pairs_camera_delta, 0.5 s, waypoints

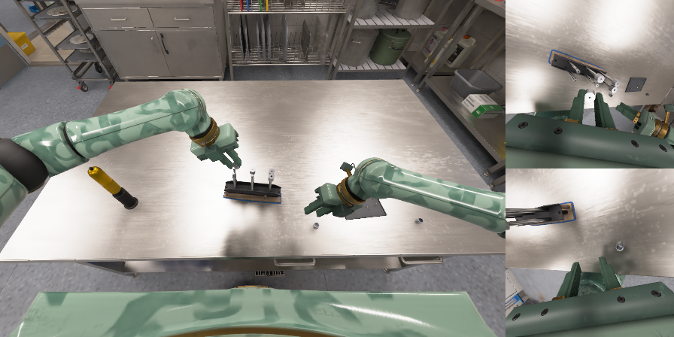R 181 127 588, -43 51 74, 90 25 35, 34. L -54 -16 566, 42 50 75, 90 -29 -31, 18. Base. Head 0 55. Camera 1431, 0 -57 -82

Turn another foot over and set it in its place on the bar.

R: position x=+26 y=+38 z=+44 rotation rx=-0.4 ry=+17.1 rz=-12.3 grip=+1 | L: position x=-4 y=-8 z=+30 rotation rx=-0.9 ry=-16.7 rz=+11.7 grip=-18 | base forward=+0 left=+0 turn_left=+0.0
